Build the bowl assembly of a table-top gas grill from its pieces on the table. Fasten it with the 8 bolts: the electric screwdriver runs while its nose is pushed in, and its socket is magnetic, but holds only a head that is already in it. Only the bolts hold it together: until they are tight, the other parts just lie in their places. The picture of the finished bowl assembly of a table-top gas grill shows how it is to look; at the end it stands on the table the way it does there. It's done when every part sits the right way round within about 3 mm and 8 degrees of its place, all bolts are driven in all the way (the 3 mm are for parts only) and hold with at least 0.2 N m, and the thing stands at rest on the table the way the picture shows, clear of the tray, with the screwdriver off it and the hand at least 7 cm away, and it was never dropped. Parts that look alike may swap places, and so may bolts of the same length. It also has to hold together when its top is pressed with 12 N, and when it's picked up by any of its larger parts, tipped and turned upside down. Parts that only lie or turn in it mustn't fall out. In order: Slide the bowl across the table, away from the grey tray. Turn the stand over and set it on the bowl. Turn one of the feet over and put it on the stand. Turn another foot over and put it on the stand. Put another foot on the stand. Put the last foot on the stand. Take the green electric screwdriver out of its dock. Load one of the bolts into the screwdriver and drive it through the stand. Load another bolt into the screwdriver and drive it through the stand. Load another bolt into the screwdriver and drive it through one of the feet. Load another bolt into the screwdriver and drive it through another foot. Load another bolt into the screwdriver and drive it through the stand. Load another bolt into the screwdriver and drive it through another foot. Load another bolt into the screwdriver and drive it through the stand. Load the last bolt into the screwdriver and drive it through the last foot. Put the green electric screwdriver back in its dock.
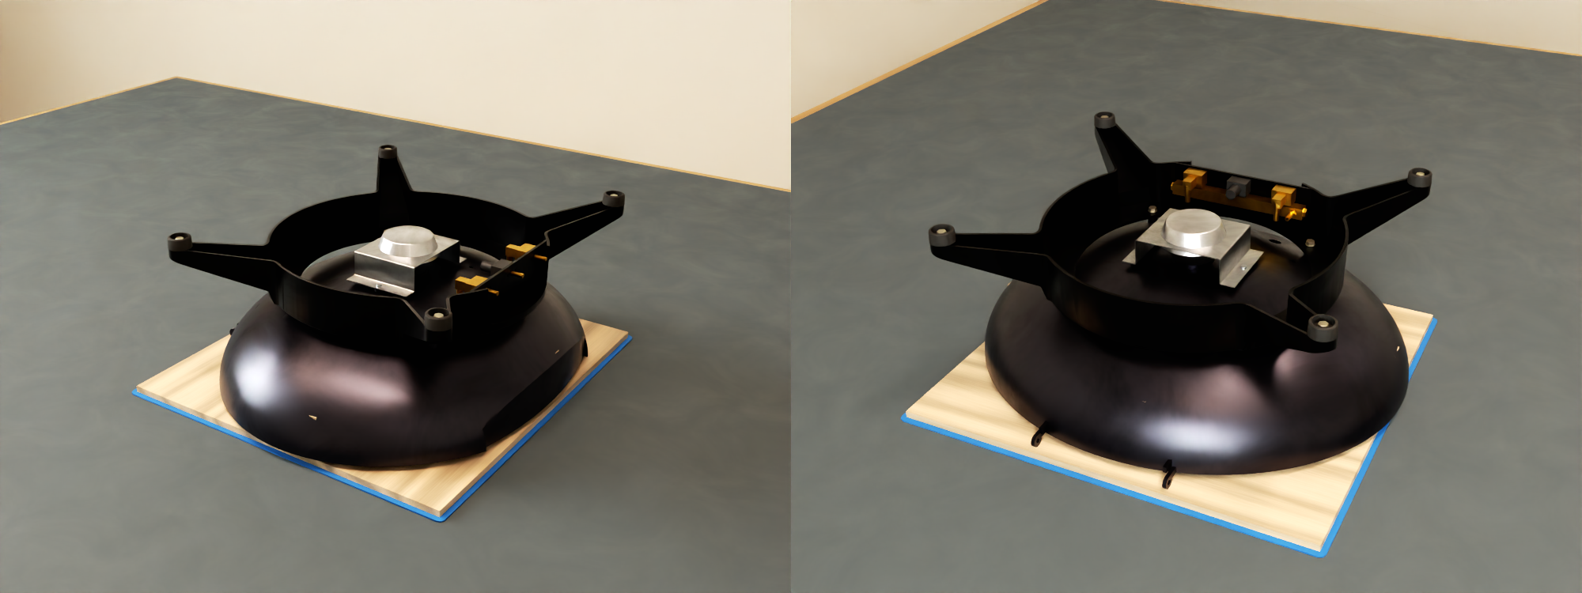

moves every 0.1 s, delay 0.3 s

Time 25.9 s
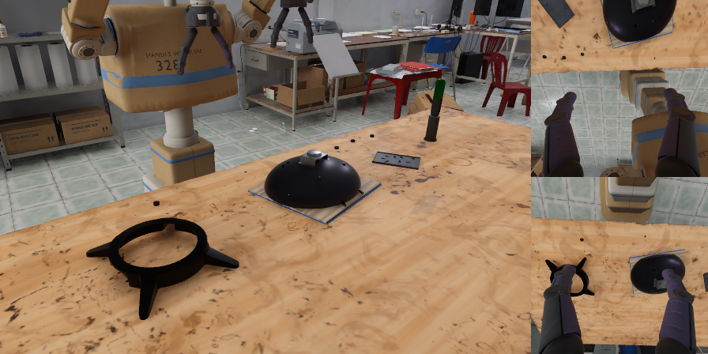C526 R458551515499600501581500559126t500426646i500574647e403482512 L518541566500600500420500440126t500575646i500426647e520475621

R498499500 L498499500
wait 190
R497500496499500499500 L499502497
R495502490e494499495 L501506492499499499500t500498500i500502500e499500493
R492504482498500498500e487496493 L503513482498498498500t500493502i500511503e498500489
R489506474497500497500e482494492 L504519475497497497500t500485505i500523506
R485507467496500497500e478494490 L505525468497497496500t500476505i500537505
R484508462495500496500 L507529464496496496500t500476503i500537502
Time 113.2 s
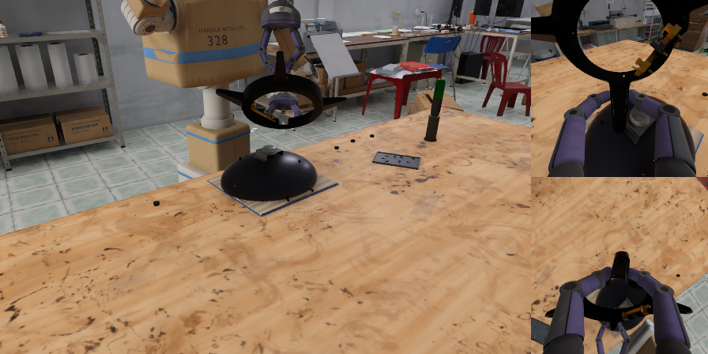C526 R505546480498587450400501505015t500484645i500515645e454475525 L510593524496527404400500504019t500518645i500483646e536584643

R485514504503503500500 L494479522497503500500
R484513505503503500500 L493477521497504500500
R485513506503504500500i500465479 L493477519497504500500
R485514507502504500500 L493477517497503501500
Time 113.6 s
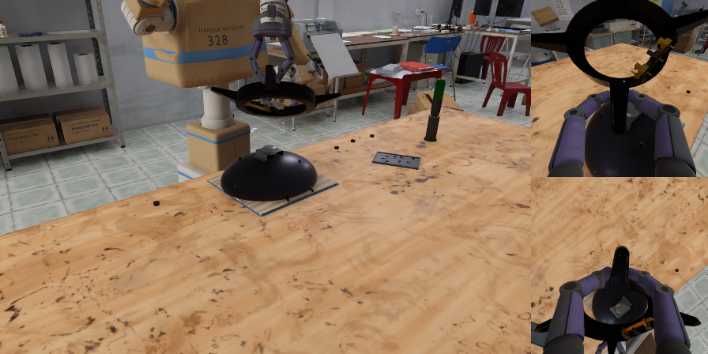C526 R498552480496589455401501510015t500484645i500515645e450476520 L507585535491525404400500509018t500518645i500483646e541583650

R485515508502503500500 L493477516498503501500
R485514509503503500500 L493478514498504500500e515489503
R486513509503503500500 L494479512498504500500
R488511509502503500500 L495482510498503501500
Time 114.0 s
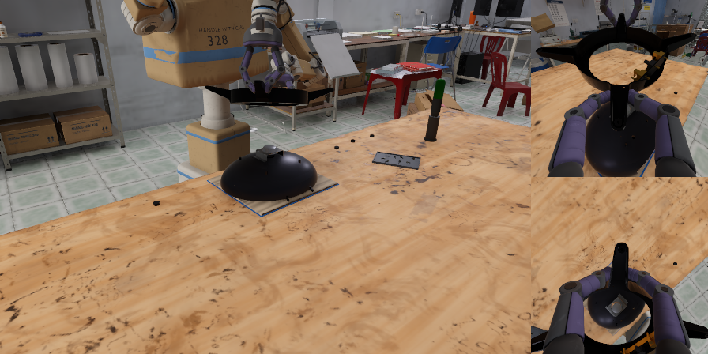C526 R492558482494591458401501516015t500484645i500515645e446477515 L505577543486522403401499514017t500517645i500483646e544582656

R490509508501502500500 L496485508498502501500i500536479
R492505507501501500500 L496488505
R495502505501501500500i500466480 L497492502499501500500
L498495501
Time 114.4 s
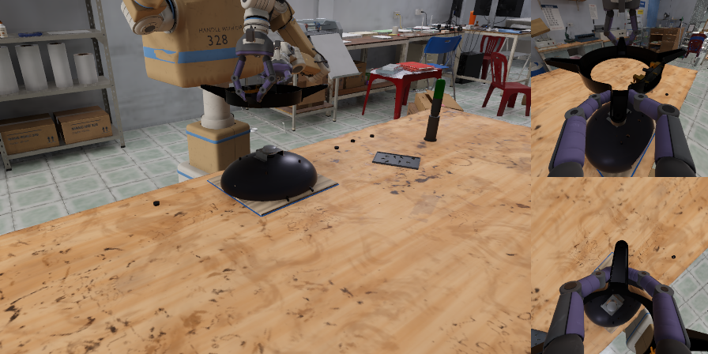C526 R487564486493592462402500520015t500484645i500515645e443478511 L503569548482520404402499519016t500517645i500484646e549578657

hold
hold
hold
hold
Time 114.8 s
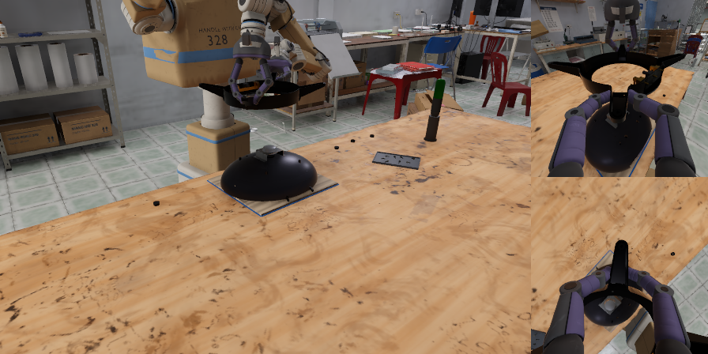C526 R486565487492593463402500521014t500484645i500515645e442479510 L502567549481520404402499520015t500516645i500484645e550577657

hold
hold
hold
hold
hold
hold
hold
hold
hold
hold
hold
hold
hold
hold
hold
Rt500523488
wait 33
Ri500466481
hold
hold
hold
hold
hold
hold
hold
hold
hold
R500501502 L499501500
R502506502500499500500 L500505501
R504512503502499500500 L502512502500499500500
R506517503503498500500 L504518503
R508521503503498500500e512513499 L505521503500499501500
R509522504502498500500 L506522503501499501500
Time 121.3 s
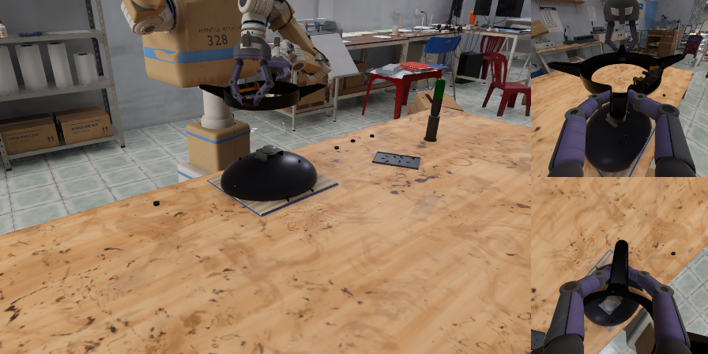C526 R486566487492593463402500521014t500484644i500515645e443480510 L502568549481520404402499520015t500516645i500484645e550578658

R509523504503498500500 L506523503501498501500
R508525504503498500500 L504524502
R506527503503499500500 L502527501
R504529502504499499500 L501529501500499500500
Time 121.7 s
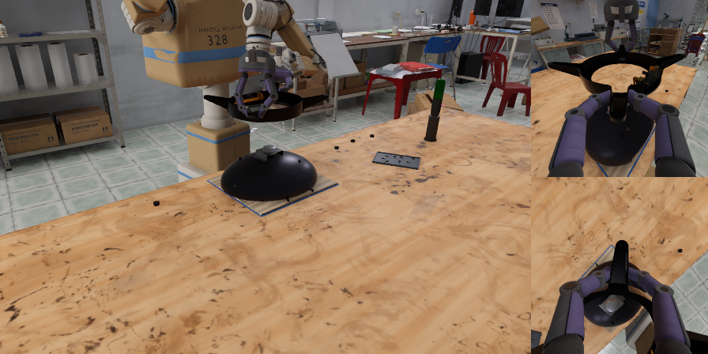C526 R490575488493594467402499519014t500484644i500515645e447485509 L505576550482521404402498518015t500516645i500485645e547579664

R503531502504499499500 L500532501e493505504
R501533502504499499500e505528491 L499534500
R500532502503500499500 L499532500501500500500
R499530502503500499500 L498530499
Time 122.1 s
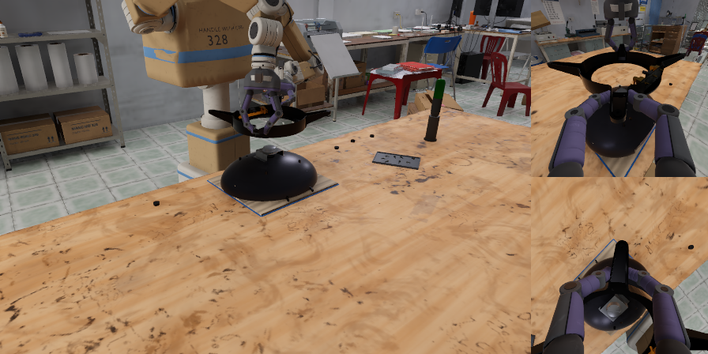C526 R492587489493596472402498518015t500484644i500515645e451493507 L506588551483521404401498517015t500516645i500484645e544581669

R500523501 L498523499
R500517501e501518496 L498518500
R500512501 L499513500
R499511501 L498511499
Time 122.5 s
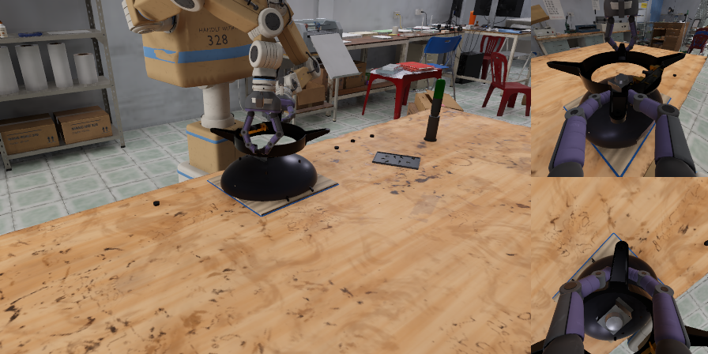C526 R493601489493597476402497518015t500484644i500515645e452503504 L506602551484523404401498516015t500516645i500484645e541583670

R499508501 L499507499
R499505502 L499504499
L499501499
hold
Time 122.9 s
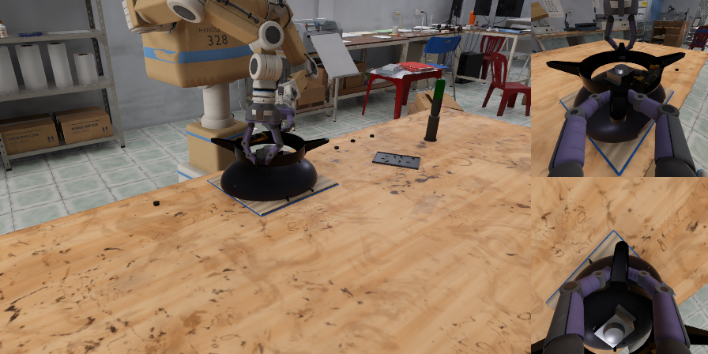C526 R493607488493597477402497517015t500484644i500515645e453508503 L506608551484523404401498516015t500516645i500485645e539584670

hold
hold
hold
Li500536479
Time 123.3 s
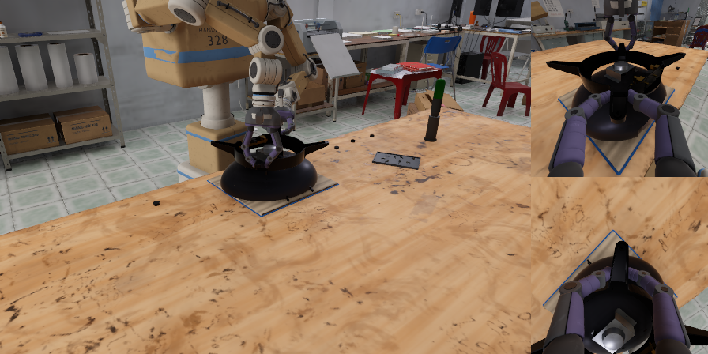C526 R493609488494597477402498517015t500484644i500515645e453510503 L506610551484523404401498516015t500516645i500485645e538585670

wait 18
R500499502
R500501501 L500499499
R500501501 L500500499
R500501501501500500500 L500501499
R500501502 L499500499
R499501502 L499500499
R500500501
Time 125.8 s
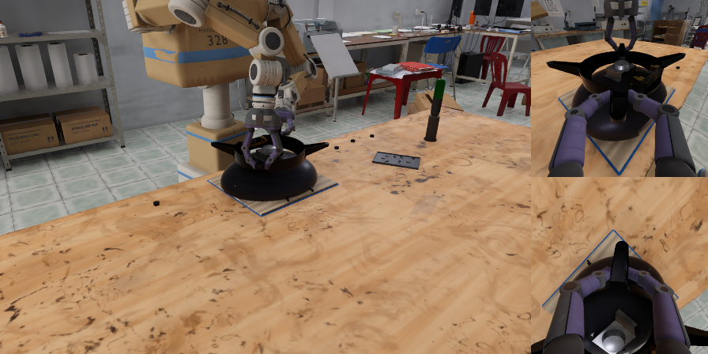C526 R493610488494597477402498517015t500484644i500515645e453510503 L506610551484523404401498516015t500516645i500485645e538585670

R500499501 L499499499
R500499501 L499500499
hold
R499499502t500523488i500466481
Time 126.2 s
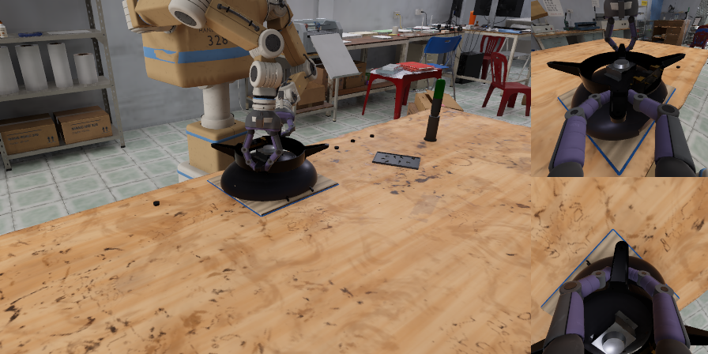C526 R493611488493597478402497517015t500484644i500515645e453511503 L506611551484523404401498516015t500516645i500485645e538585670

L499499499
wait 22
L499498500
R499499502
hold
R498499503 L498499500
hold
R499499502
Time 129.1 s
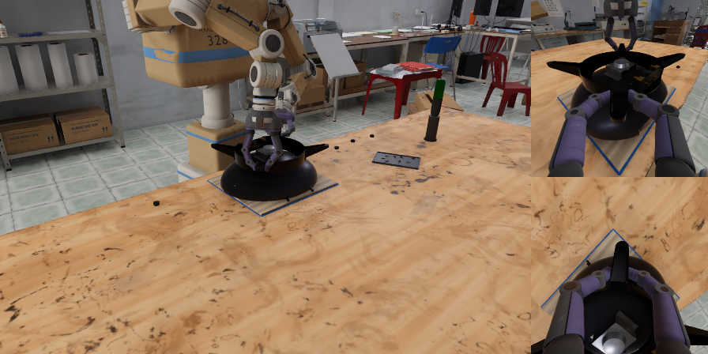C526 R493611488493597478402497517014t500484644i500515645e453511503 L506612551484523404401498516015t500516645i500485645e538585670

hold
hold
hold
hold
hold
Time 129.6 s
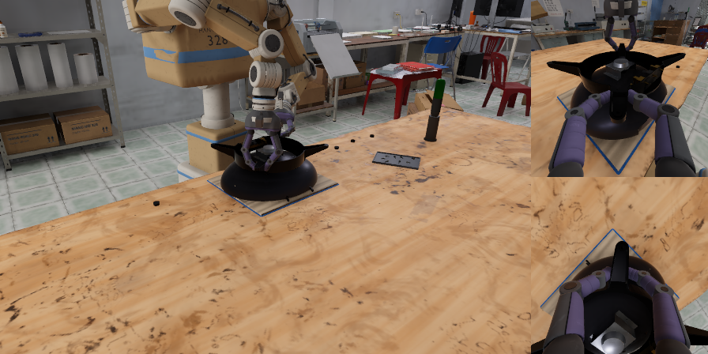C526 R492611489493597478402497518014t500484644i500515645e453511503 L506612551484523404401498516015t500516645i500485645e538585670

hold
hold
hold
hold
hold
hold
hold
hold
hold
hold
hold
hold
hold
hold
hold
hold
hold
hold
hold
R500498501 L500498499
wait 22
Lt500477489
hold
R500499502500500499500t500512495i500482492 Lt500488495i500520491
Rt500499500i500499500 Lt500499500i500501500
Rt500498500i500502500 Lt500502500i500498500
Rt500496500i500503500 Lt500504500i500496500
Rt500490500i500511500 Lt500511500i500489500
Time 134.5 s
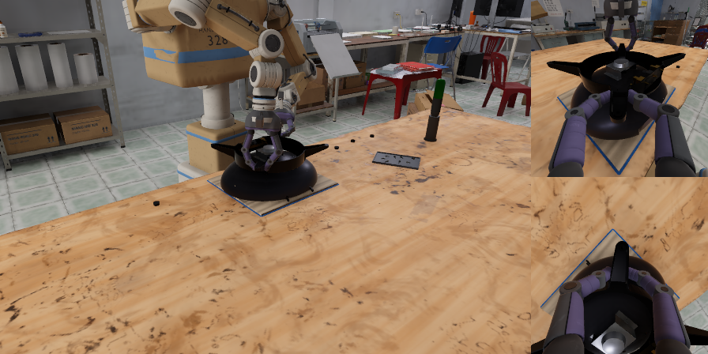C526 R493611488494597478402498518015t500484644i500515645e453511503 L506612551484523404401498516015t500516645i500484645e538585670

Rt500486501i500515500 Lt500514500i500486500
Rt500491501i500511500 Lt500509501i500490501
Ri500505501
hold
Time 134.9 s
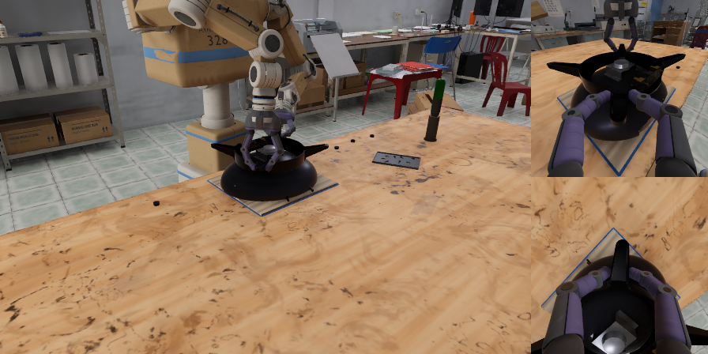C526 R493611489494597478402498518023t500480645i500519646e453511503 L506611551484522404401498516023t500521645i500481646e538585670

hold
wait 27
R498497501 L499497501
R498494501 L499494501
R498489500 L499489501
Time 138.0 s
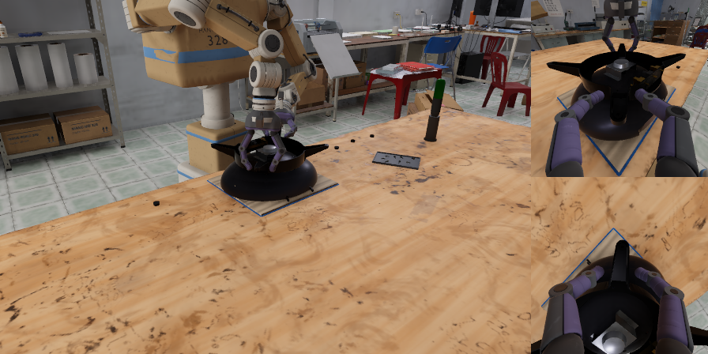C526 R493611489494597478402498517046t500469646i500531647e453511503 L506612551484522404401497516046t500532646i500469647e538585670

R499485500 L499484500
R499480500 L499480500
R499475501 L499476500
R499469501 L499470500
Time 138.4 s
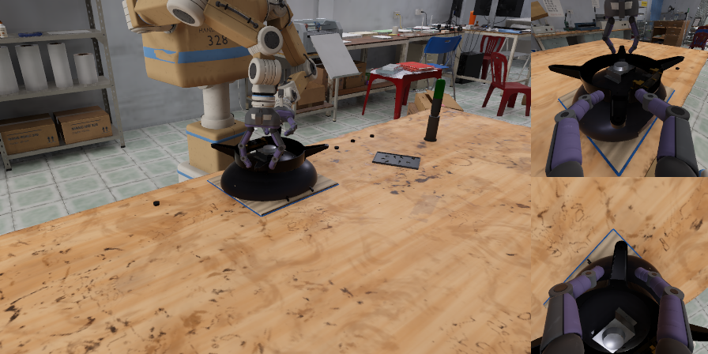C526 R492609489494597478402498517046t500469646i500531647e452510502 L506609551484523404401498516046t500532646i500469647e538585670

R499465501500500499500 L499466501499501499500
R498463500 L500463501e514493495
R499463500 L499463501499500499500
R499465500500500500500 L500464500
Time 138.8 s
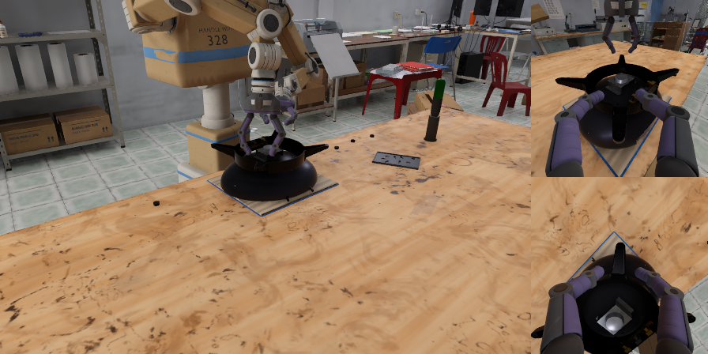C526 R493598489495597478402499517046t500469646i500531647e450504502 L506599551484522404401498516046t500532646i500469647e540584670

R499468500 L500468500499500499500
R499476501 L500476500
R499484501 L499483500499500500500
R499493501500500500500
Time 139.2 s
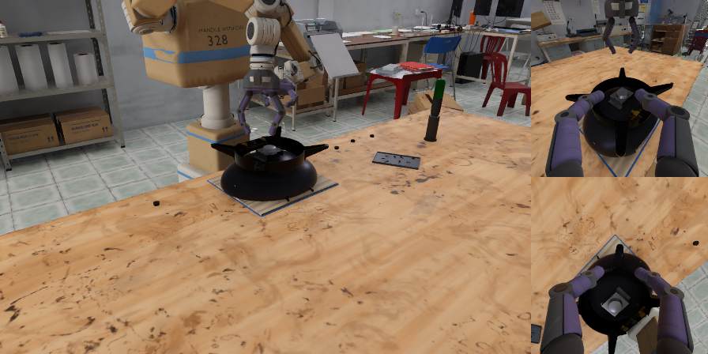C526 R493584488496597477402500517046t500469646i500531647e447495503 L507585551484522404401499516046t500532646i500469647e544581668

hold
hold
hold
hold
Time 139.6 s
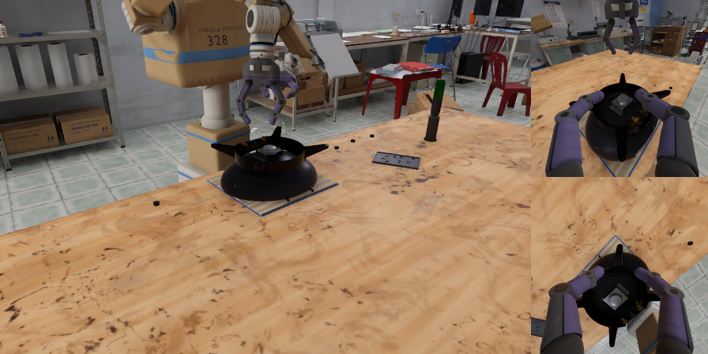C526 R493579488496597478401500517046t500469646i500531647e446491504 L507579551484521404401499516046t500532646i500469647e546580666

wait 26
Lt500501500i500499500
Lt500510503i500490502
Lt500522504i500475503
Lt500534501i500468501
Lt500529498i500468498
Li500480497
Lt500510497i500490497
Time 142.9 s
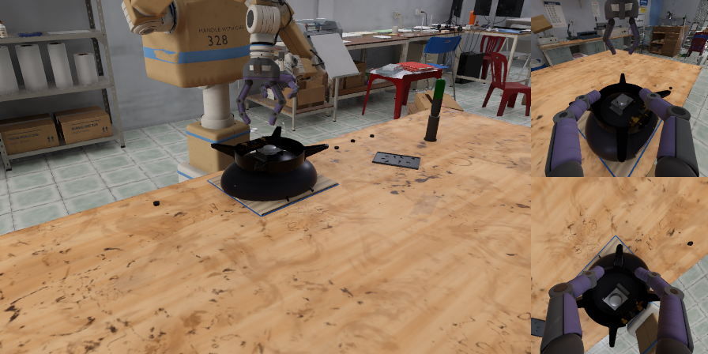C526 R493579488496597477401500517046t500469646i500531647e446491504 L507579551484521404401499516068t500543649i500458649e546580666

hold
Lt500503499
Lt500500499
Lt500499500
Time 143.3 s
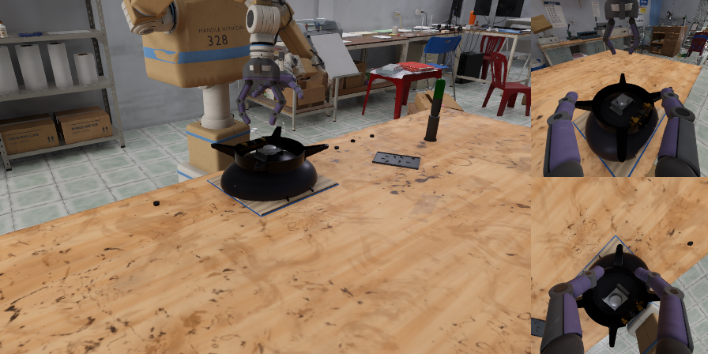C526 R493579488496597477401500517046t500469646i500531647e446491504 L507579551484521404401499516126t500572647i500427647e546580666

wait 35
Lt500499500i500502500
L500498501500502498500t500496501i500505502
L503498503500504496500t500490503i500515504
L508498506501509493500t500484504i500524505
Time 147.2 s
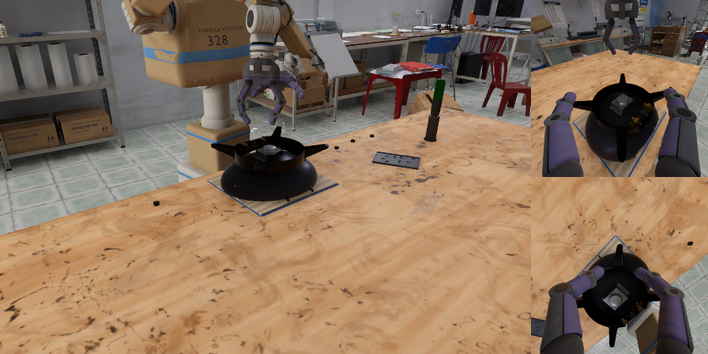C526 R493579488496597477401500517046t500469646i500531647e446491504 L507579551484521404401499516126t500575646i500426646e546580666

L514499509501514489500t500502499i500497498
L519500512502519484500t500504498i500495498
L522501514502522481500t500495500i500508500
L524503514503524480500t500481502i500527502
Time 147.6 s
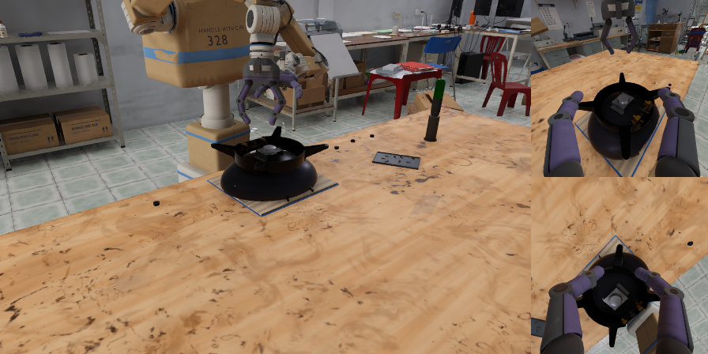C526 R493579488496597477401500517046t500469646i500531647e446491504 L507579551481522404402503520115t500567648i500436649e551576667

L524505514503525480500t500469501i500543498e526457496
L524507514504526479500t500479499i500528497
L524508514503526479500t500477494i500530488
L523509514503526479500t500487495i500512493
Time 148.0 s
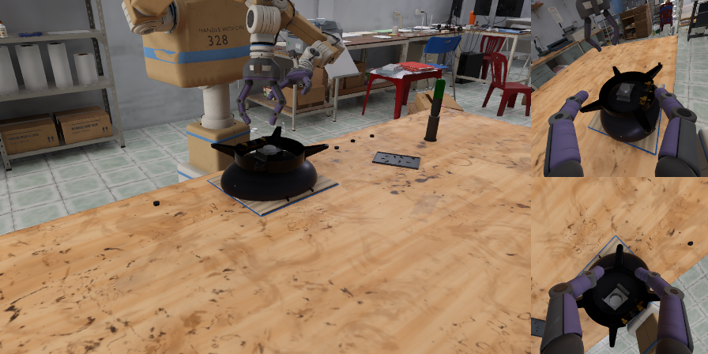C526 R493579488496597477401500517046t500469646i500531647e446491504 L516580557460531414417526549092t500558649i500449650e565560669

L522509514503526479500t500485495i500513493
L522511514503526478500t500482490i500517481
L522512514503525479500t500480480i500517473
L522514514503525479500t500487478i500509481
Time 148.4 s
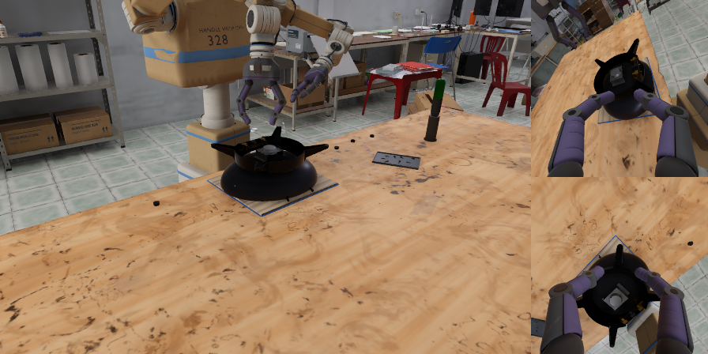C526 R493579488496597477401500517046t500469646i500531647e446491504 L526584563444548432449544574024t500527645i500487642e572546665

L521515514503525478500t500494486i500500495
L520516514503525478500t500493490i500501500
L520517514503526478500t500493493
L520518514503525478500t500503503i500486511
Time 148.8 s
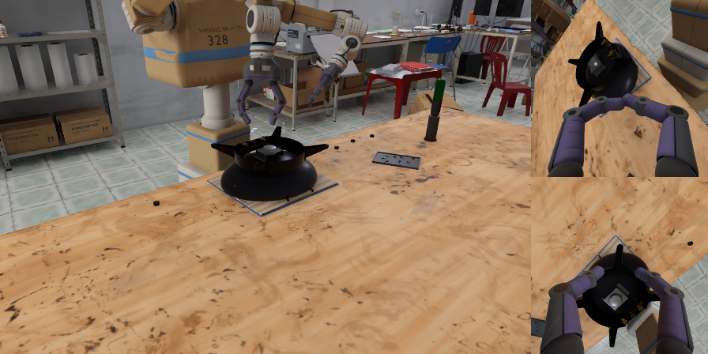C526 R493579488496597477401500517046t500469646i500531647e445491504 L536590569441567454491551586000t500512630i500499621e575537656

L520520514503525478500t500508504i500482512
L520521513503525478500
L520523514503525478500
L520525514503525478500e494491478
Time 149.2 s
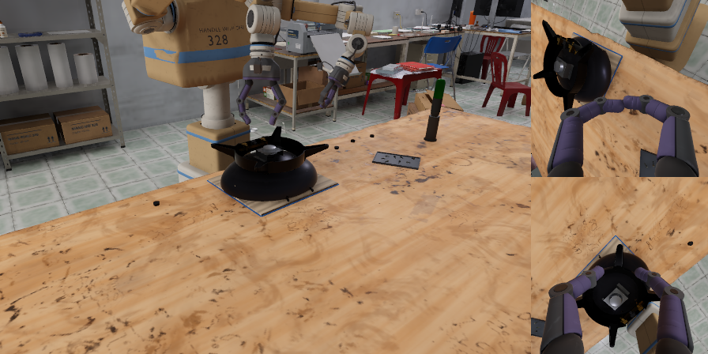C526 R493579488496597477401500517046t500469646i500531647e445491504 L544598574451584476536545582000t500512627i500497622e575528645

L520527514503525478500i500499500
L518528513502523480500
L515530512502520482500
L511529510502515486500
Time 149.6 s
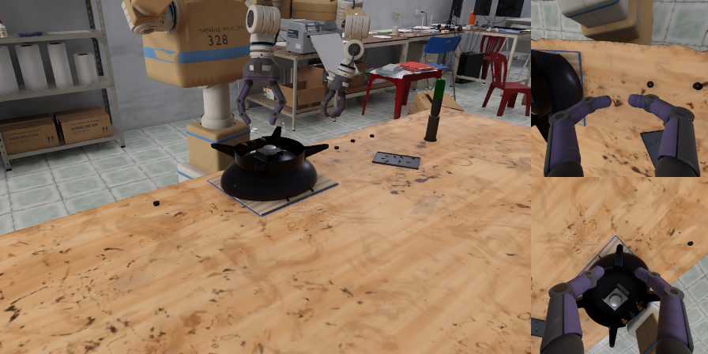C526 R493579488496597477401500517046t500469646i500531647e445491504 L553607579470595491569529567022t500520630i500482631e573524637

L506525506501509491500
L503518504500505495500
L501512502
L499505501
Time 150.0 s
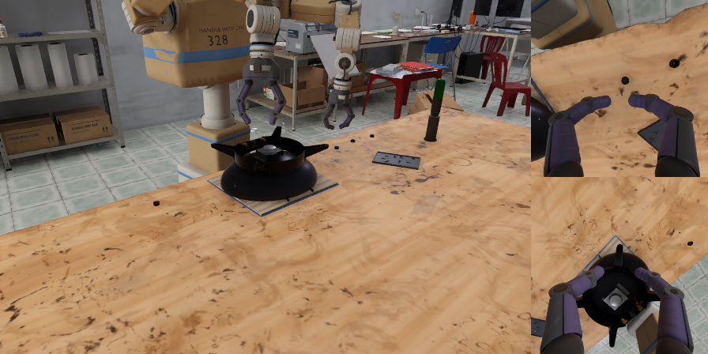C526 R493579488496597477401500517046t500469646i500531647e445491504 L561620585496600500591504540022t500520630i500481631e571526632

hold
hold
hold
hold
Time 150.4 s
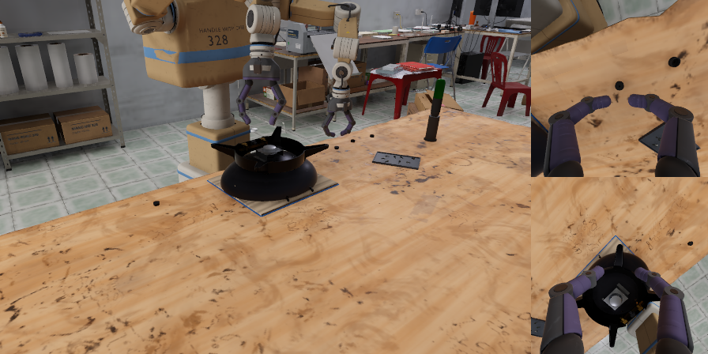C526 R493579488496597477401500517046t500469646i500531647e445491504 L562626586500600500593500536022t500520630i500481631e570530631

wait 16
L499499501499496500500
L499499501495488499500
L499499502490477498500
L499498503485466498500
L499498503482458500500e508511537
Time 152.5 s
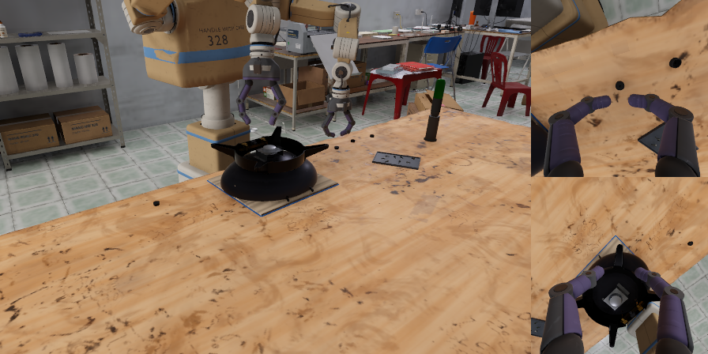C526 R493579488496597478401500517046t500469646i500531647e445491504 L562626585500600499592501540022t500520630i500481631e571530632

L499499502480456502500
L499499501478456505500
L499499501476457508500
L499499501475458510500e497519545
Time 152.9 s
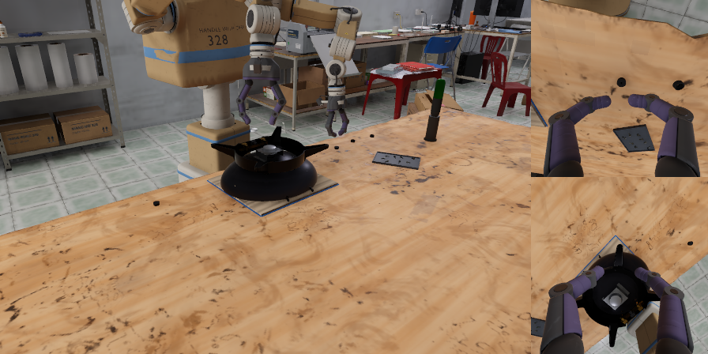C526 R493579489496597477401500517046t500469646i500531647e445491504 L562626586507598480562512577022t500520630i500481631e574533644

L499500501474459512500
L499500501473461515500
L499500501472462518500
L499500500471465520500
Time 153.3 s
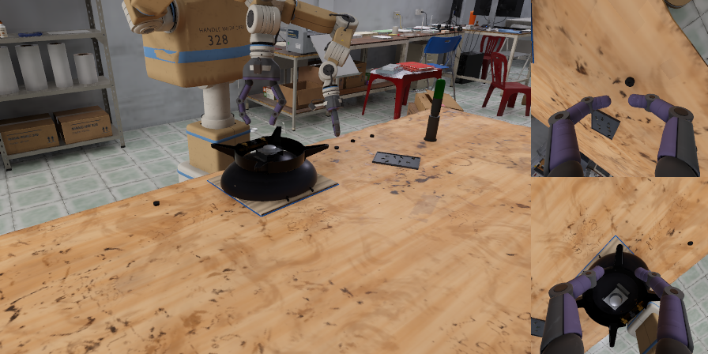C526 R493579489496597478401500517046t500469646i500531647e445491504 L563626585516588456506544590022t500520630i500481631e574541661

L500502501470466521500e482524528
L501503501469469522500
L500504500468471525500
L500506500467474526500
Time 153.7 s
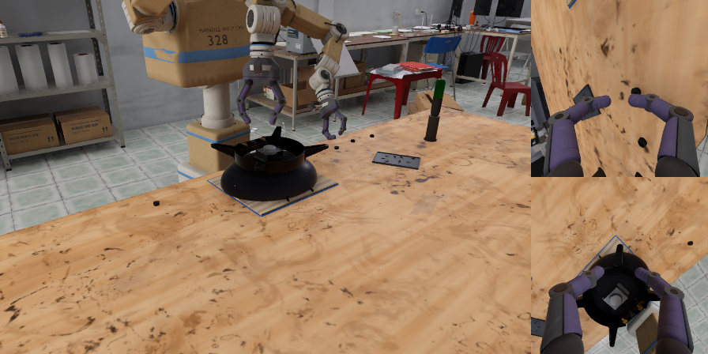C526 R493579489496597477401500517046t500469646i500531647e445491504 L563627585523573436449566556022t500520630i500481631e569550677

L499508500466476528500
L498509501466479529500e476531499
L498510501467482530500
L497511501471486527500
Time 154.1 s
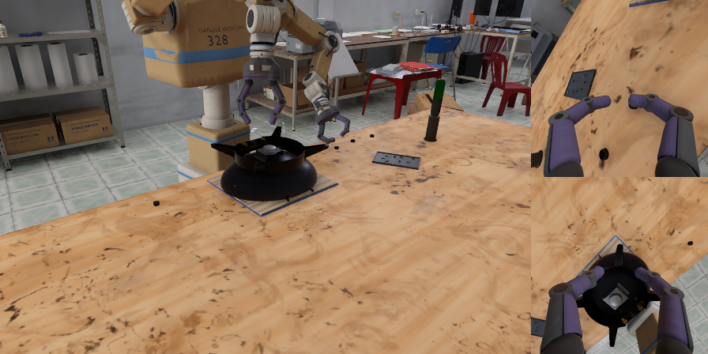C526 R493579489496597477401500517046t500469646i500531647e446491504 L564629585530551420414552501022t500520630i500481631e561560684

L497511501479491519500
L497509500488495510500
L498507499495497504500
L499503499
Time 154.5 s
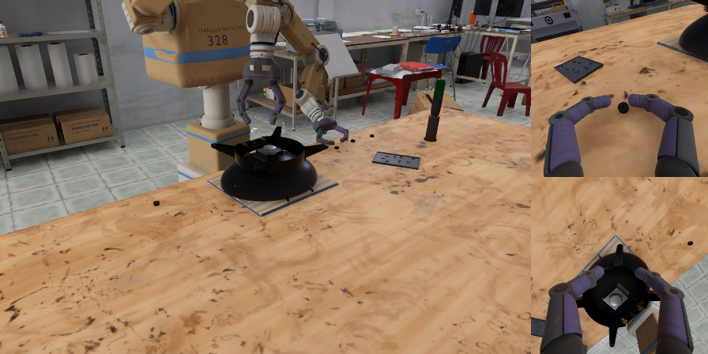C526 R493579489496597477401500517046t500469646i500531647e446491504 L563633585534529410406507467022t500520630i500481631e551571684

hold
hold
hold
hold
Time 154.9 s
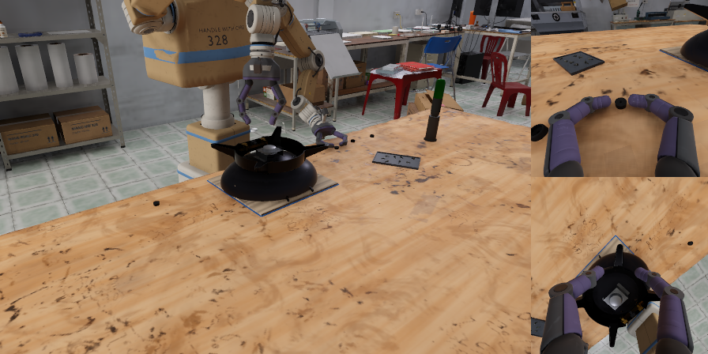C526 R493579488496597477401500517046t500469646i500531647e446491504 L563636585536524410407499463022t500520630i500481631e546576682

hold
L499499500
L499500500
L499501500
L499501500
L499501500
L499502500
L499502500
